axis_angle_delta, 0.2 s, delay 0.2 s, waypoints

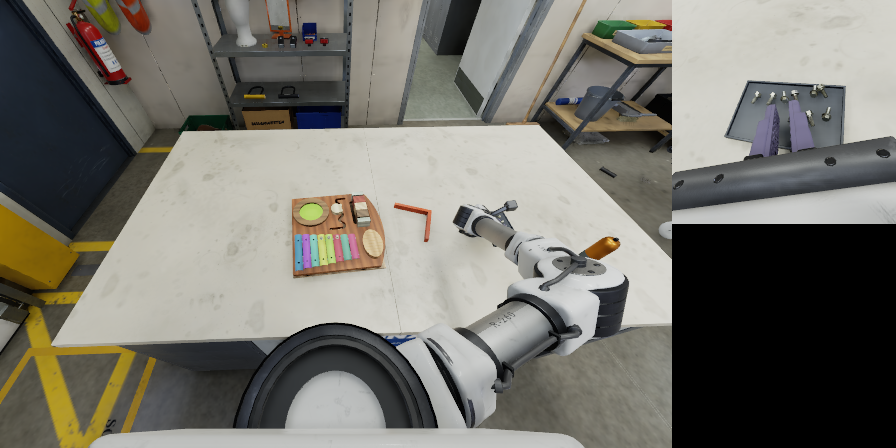R 752 -542 39, 32 -79 -53, -93 -38 0, 13. Base. Head 0 52. Camera 245 0 688, 62 0 -79, 0 -100 0

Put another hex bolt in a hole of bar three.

position: 1.0 -2.5 -1.4; rotation: -0.44 -0.40 -0.81 0.1
base: 0.0 0.0 0.0
head: -1.0 0.0
